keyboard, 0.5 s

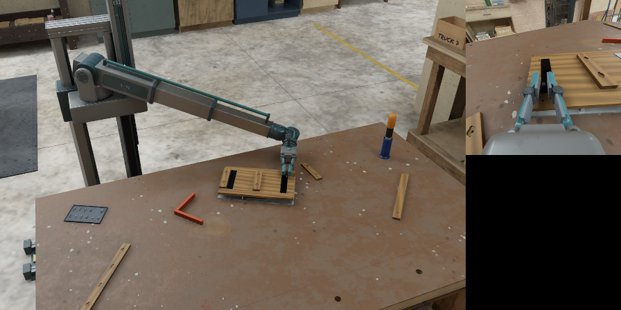R 210 1152 1557, -17 15 -97, -98 3 17, 13. Base. Camera 1209, -1 56 83, 100 2 0

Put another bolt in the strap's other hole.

> a1 r19 s1
